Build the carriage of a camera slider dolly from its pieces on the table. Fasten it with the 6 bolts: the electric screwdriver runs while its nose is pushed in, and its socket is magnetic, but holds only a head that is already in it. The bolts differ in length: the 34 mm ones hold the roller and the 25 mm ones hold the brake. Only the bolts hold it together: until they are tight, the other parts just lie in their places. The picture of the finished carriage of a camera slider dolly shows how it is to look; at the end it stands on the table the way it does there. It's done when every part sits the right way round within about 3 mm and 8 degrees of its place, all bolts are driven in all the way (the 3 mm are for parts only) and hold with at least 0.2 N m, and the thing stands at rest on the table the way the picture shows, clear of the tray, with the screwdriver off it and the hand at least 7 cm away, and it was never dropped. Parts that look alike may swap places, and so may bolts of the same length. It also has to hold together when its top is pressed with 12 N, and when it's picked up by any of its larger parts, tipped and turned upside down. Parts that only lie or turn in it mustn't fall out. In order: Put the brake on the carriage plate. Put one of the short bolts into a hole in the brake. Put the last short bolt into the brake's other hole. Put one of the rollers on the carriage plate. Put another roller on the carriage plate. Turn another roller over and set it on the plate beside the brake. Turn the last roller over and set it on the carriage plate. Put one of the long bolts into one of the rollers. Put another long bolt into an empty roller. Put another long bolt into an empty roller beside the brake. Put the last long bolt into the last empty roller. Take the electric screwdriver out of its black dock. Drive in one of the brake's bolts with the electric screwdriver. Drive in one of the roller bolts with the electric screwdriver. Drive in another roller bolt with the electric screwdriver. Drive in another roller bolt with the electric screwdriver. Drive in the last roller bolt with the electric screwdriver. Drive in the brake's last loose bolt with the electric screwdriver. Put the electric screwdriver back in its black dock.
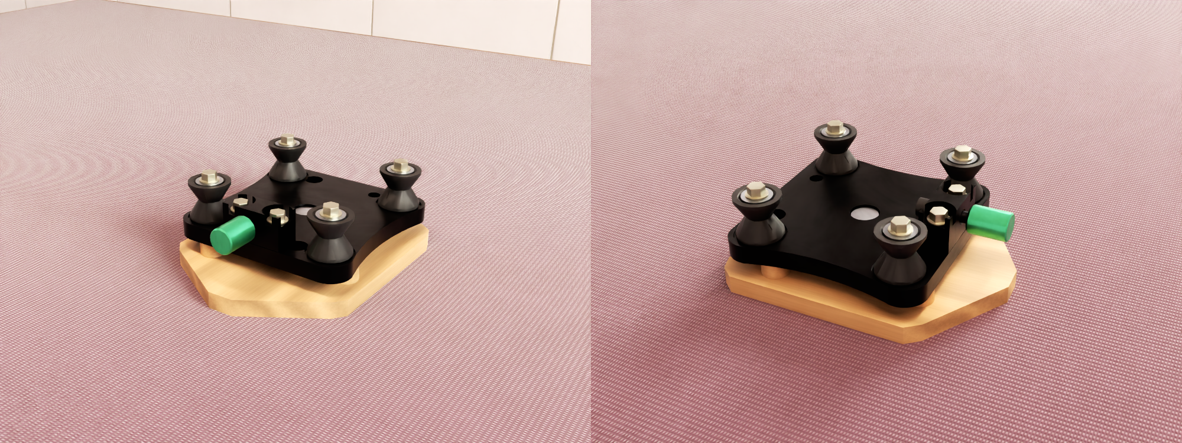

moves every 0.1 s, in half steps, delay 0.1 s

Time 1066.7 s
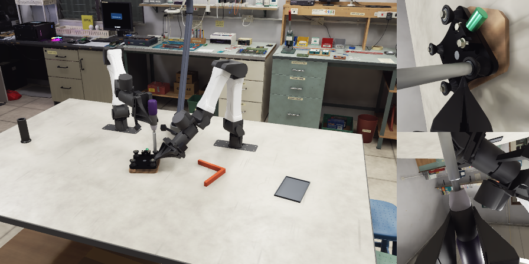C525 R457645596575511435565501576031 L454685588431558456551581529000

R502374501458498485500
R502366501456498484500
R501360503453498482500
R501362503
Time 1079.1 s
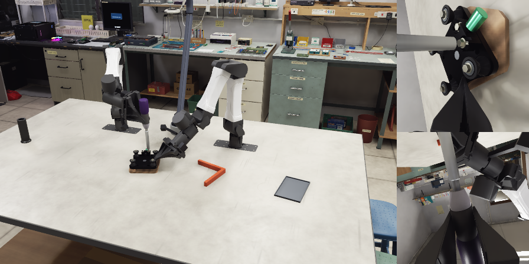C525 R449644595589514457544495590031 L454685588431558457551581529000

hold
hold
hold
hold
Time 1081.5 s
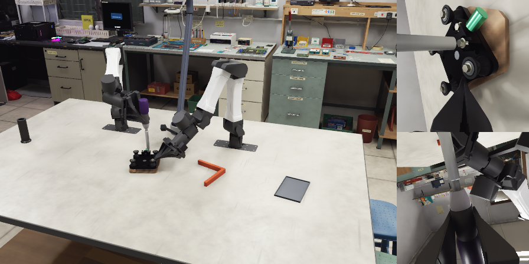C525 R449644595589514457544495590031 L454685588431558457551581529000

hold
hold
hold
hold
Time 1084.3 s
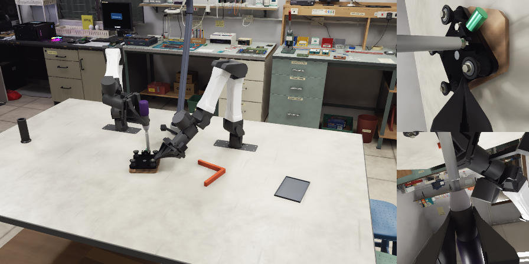C525 R449646595589515458544493590031 L454685588431558457551581529000

hold
hold
hold
hold
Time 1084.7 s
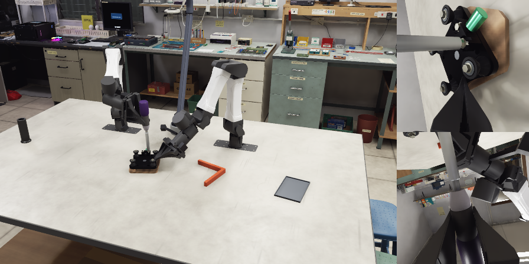C525 R449646595589515458544493590031 L454685588431558457551581529000

hold
hold
hold
hold
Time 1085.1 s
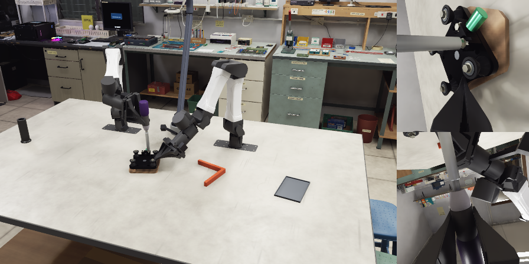C525 R449646595589515458544493590031 L454685588431558457551581529000

hold
hold
hold
hold
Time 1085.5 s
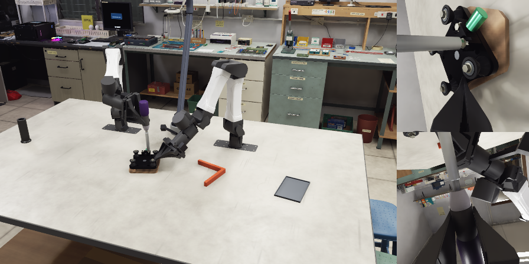C525 R449646595589515458544493590031 L454685588431558457551581529000

hold
hold
hold
hold
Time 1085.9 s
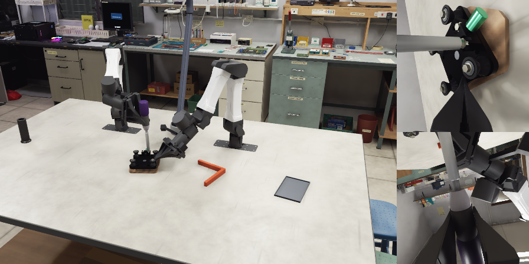C525 R449646595589515458544493590031 L454685588431558457551581529000

hold
hold
hold
hold
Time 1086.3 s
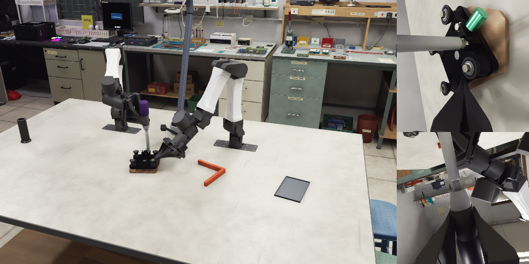C525 R449646595589515458544493590031 L454685588431558457551581529000

hold
hold
hold
hold
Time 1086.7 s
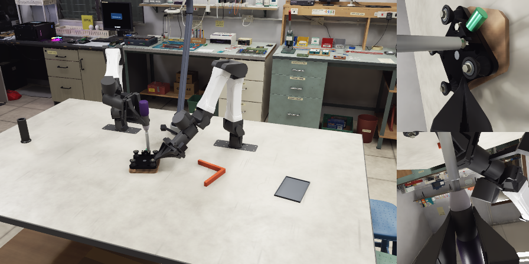C525 R449646595589515458544493590031 L454685588431558457551581529000

hold
hold
hold
hold
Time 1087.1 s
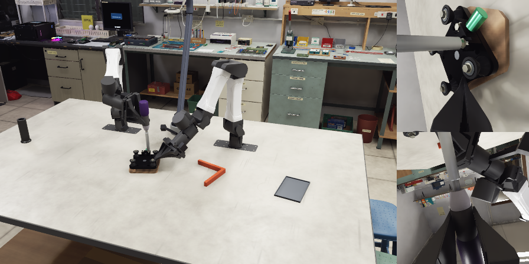C525 R449646595589515458544493590031 L454685588431558457551581529000

hold
hold
hold
hold
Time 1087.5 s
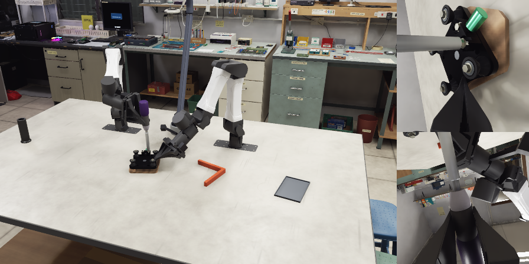C525 R449646595589515458544493590031 L454685588431558457551581529000

hold
hold
hold
hold
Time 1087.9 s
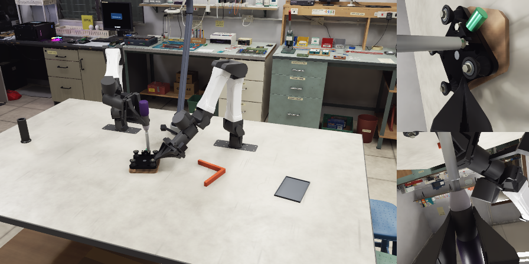C525 R449646595589515458544493590031 L454685588431558457551581529000

hold
hold
hold
hold
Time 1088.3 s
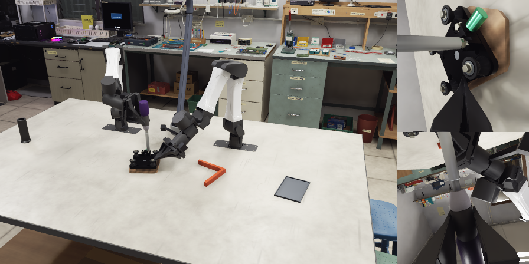C525 R449646595589515458544493590031 L454685588431558457551581529000

hold
hold
hold
hold
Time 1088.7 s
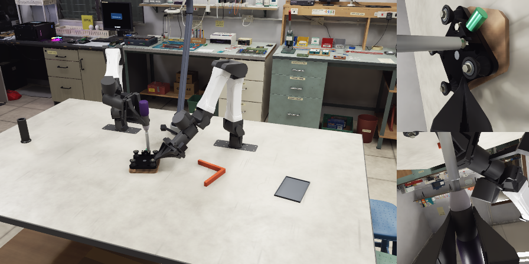C525 R449646595589515458544493590031 L454685588431558457551581529000

hold
R499500497
R499484497494498499500
R500470496485496498500
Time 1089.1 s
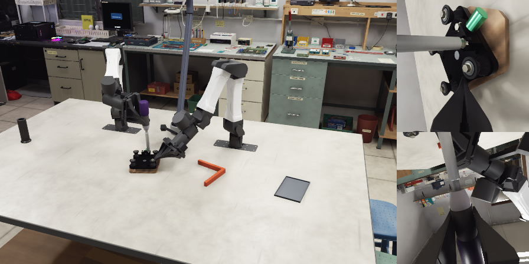C525 R449646595589515458544493590031 L454685588431558457551581529000

R500480500489498498500
R501496503498498499500
R499500509500498500500
R499502513
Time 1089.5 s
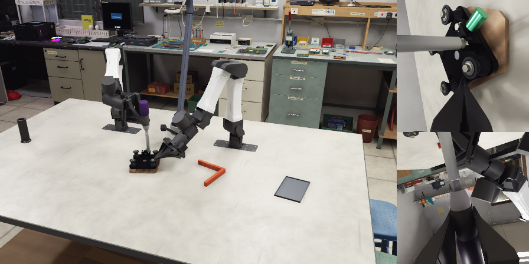C525 R449646595589515458544494590031 L454685588431558457551581529000

R500500516
R500498516
R500498516498498499500
hold
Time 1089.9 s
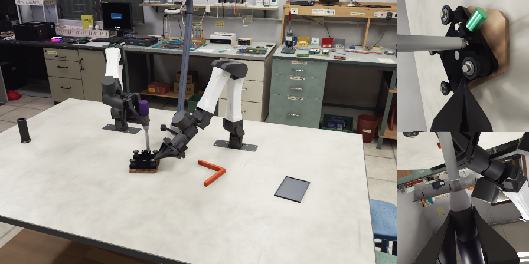C525 R449646595589515458544494590031 L454685588431558457551581529000

hold
hold
hold
hold
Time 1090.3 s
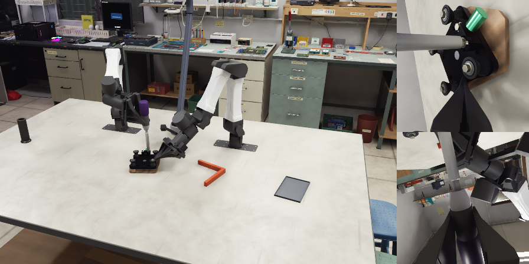C525 R449646595589515458544494590031 L454685588431558457551581529000

hold
hold
hold
hold
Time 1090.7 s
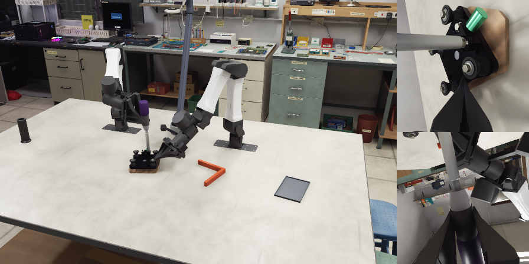C525 R449646595589515458544494590031 L454685588431558457551581529000

hold
hold
hold
hold
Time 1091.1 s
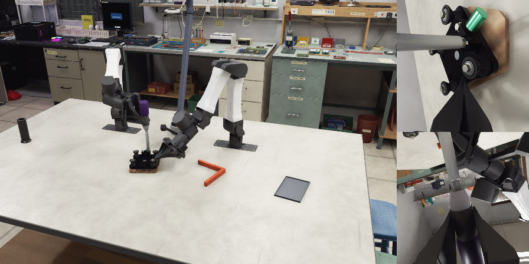C525 R449646595589515458544494590031 L454685588431558457551581529000

hold
hold
hold
hold
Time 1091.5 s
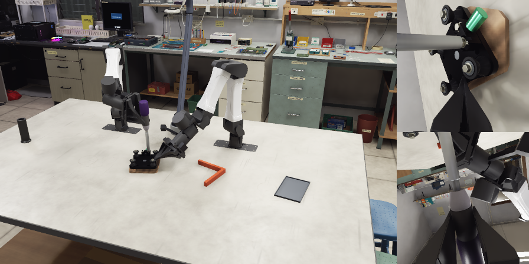C525 R449646595589515458544494590031 L454685588431558457551581529000

hold
hold
hold
hold
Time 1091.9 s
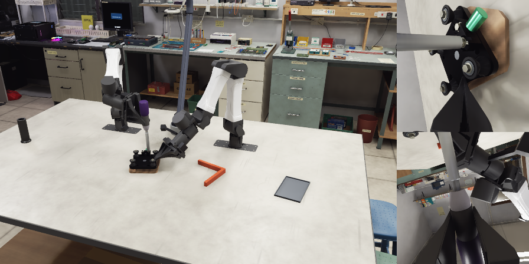C525 R449646595589515458544494590031 L454685588431558457551581529000

hold
hold
hold
hold
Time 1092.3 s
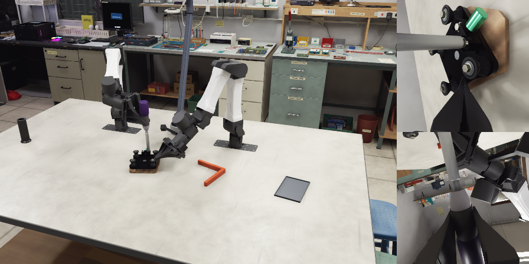C525 R449646596589515458544494590031 L454685588431558457551581529000

hold
hold
hold
hold
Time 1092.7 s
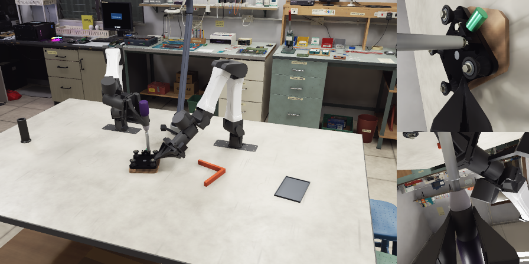C525 R449646596589515458544494590031 L454685588431558457551581529000

hold
hold
hold
hold
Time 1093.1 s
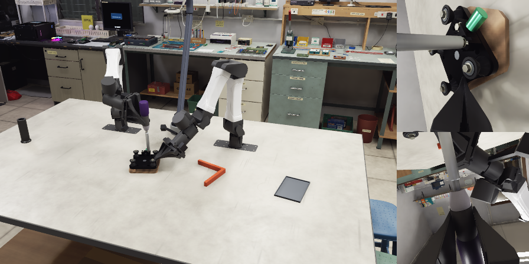C525 R449646596589515458544494590031 L454685588431558457551581529000

hold
hold
hold
hold
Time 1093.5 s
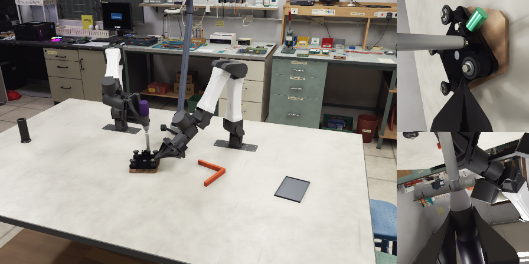C525 R449646596589515458544494590031 L454685588431558457551581529000

hold
hold
hold
hold
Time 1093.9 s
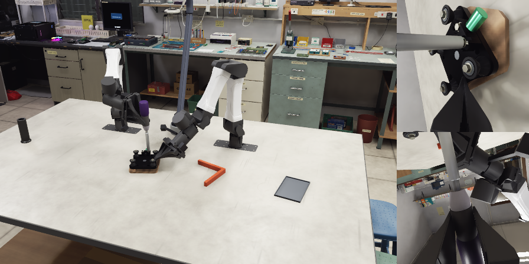C525 R449646596589515458544494590031 L454685588431558457551581529000

hold
hold
hold
hold
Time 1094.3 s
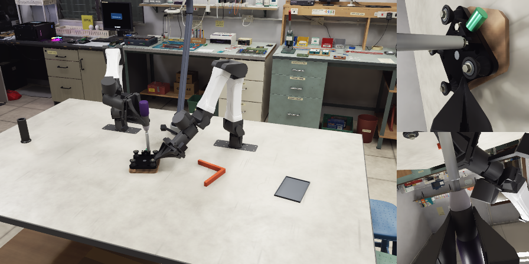C525 R449646596589515458543494590031 L454685588431558457551581529000

hold
hold
hold
hold
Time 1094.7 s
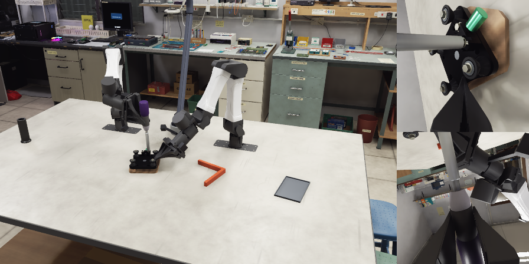C525 R449646596589515458543494590031 L454685588431558457551581529000

hold
hold
hold
R499498509501498498500
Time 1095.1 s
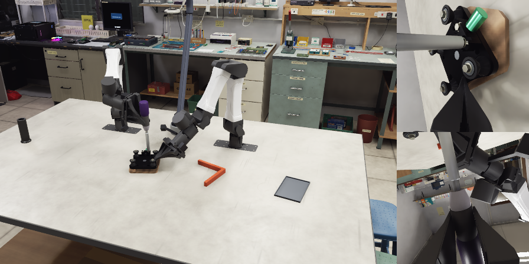C525 R449646596589515458543494590031 L454685588431558457551581529000

R499510506506500501500
R498524503511500502500
R497540505520502502500
R495556509526502504500
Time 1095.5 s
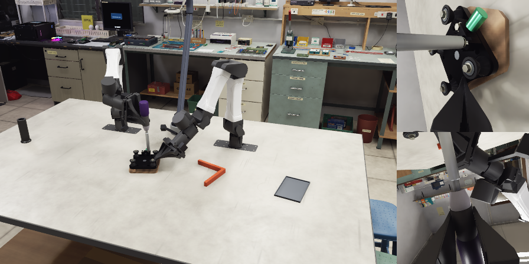C525 R449646596589515458543494590031 L454685588431558457551581529000

R492568514532504505500
R489580519538504506500
R488586521540506507500
R490586522542506508500
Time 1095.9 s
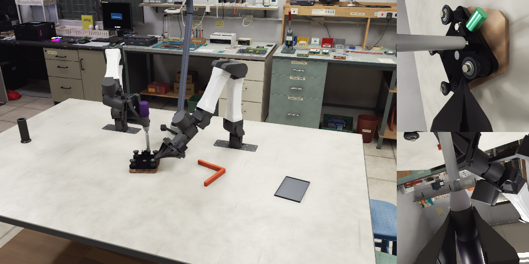C525 R449648595589516458543493590031 L454685588431558457551581529000

R490586522
R490588522
hold
R489588519
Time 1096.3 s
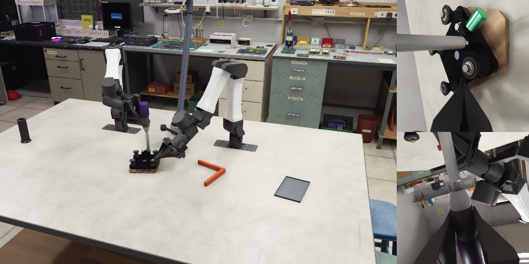C525 R449648595589516458543493590031 L454685588431558457551581529000

hold
hold
hold
hold
